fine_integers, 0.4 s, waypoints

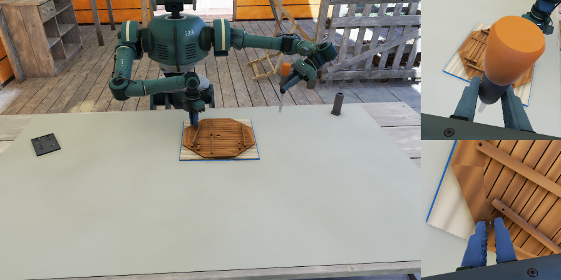R 325 67 38, 0 0 -100, 78 63 0, 12. L 406 442 247, 13 -79 -60, -99 -17 1, 29. Base. Camera 1610 95 793, -83 3 -55, 5 100 -1
32480,6747,3804,13531,28336,6,1161,40581,44233,24656,18216,-15311,9073,2914,0,0,0

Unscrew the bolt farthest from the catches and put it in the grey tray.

32472,6676,3817,13843,28189,-8,0,40561,44236,24733,18207,-15306,9086,12,4,-2,1
